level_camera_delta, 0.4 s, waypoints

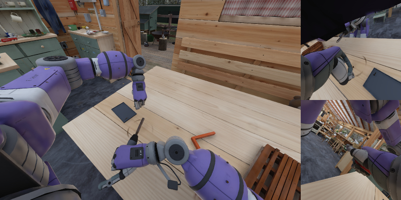R -121 410 92, -59 81 -1, -81 -59 -8, 0, tips 67 94 80, 21 33 68, 5 33 68, -11 32 65. L -75 398 366, -14 99 -4, -30 -1 96, 0, tips 18 -41 106, 19 -53 108, 6 -45 63, -10 -43 56. Base. Head 36 43. Camera 501, 0 69 73, 100 0 0

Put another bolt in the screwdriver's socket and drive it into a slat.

R500499500500500499500t497502500i500501497m500503492r500504493 L525480493507462505500t501495498i501505497m500500500r500500501 B500500500 E500500
